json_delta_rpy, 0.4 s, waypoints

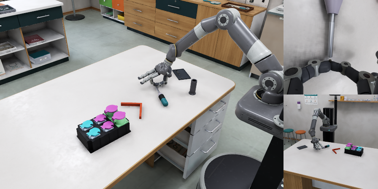R 741 93 19, 26 39 -88, 47 75 47, 0, tips 0 -11 157, 30 112 167, 0 6 160, -30 114 166. Base. Camera -129 1197 915, 55 -61 -57, -74 -67 1

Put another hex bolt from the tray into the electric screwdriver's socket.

{"arm": {"position": {"x": -2.1, "y": -0.1, "z": 0.0}, "rotation": {"roll": -1.4, "pitch": 1.0, "yaw": -0.4}, "thumb": {"thumb_x": 0.0, "thumb_y": 1.2, "thumb_z": -1.1}, "index": {"index_x": 0.0, "index_y": -0.2, "index_z": 0.7}, "middle": {"middle_x": 0.0, "middle_y": -1.5, "middle_z": -0.5}, "ring": {"ring_x": 0.0, "ring_y": 3.9, "ring_z": -3.2}}}
